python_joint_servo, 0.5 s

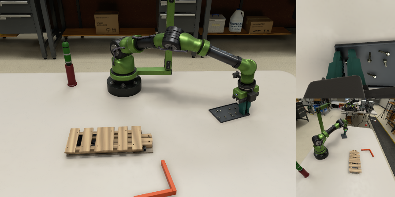R joints -42 64 45 66 -59 70 43, 223 528 17, -6 14 -99, 38 -91 -15, 11. Camera 1177 86 723, -83 2 -56, 3 100 0
arm.servo_j([-0.733, 1.113, 0.789, 1.145, -1.022, 1.214, 0.748])
arm.gripper.move(0.011)

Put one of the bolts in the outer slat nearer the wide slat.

arm.servo_j([-0.729, 1.111, 0.790, 1.154, -1.021, 1.202, 0.756])
arm.gripper.move(0.010)
